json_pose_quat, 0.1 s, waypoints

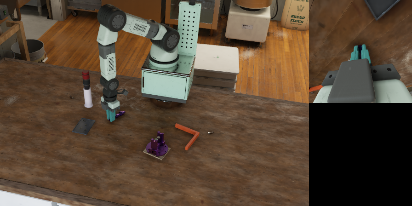R 273 -240 18, -1 0 -100, -54 -84 1, 11. Camera 1693 292 1228, -79 -17 -59, -23 97 3
{"arm": {"position": [0.273, -0.240, 0.018], "rotation": [0.002, 0.959, -0.283, -0.004], "gripper": 0.011}}

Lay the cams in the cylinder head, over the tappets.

{"arm": {"gripper": 0.000}}
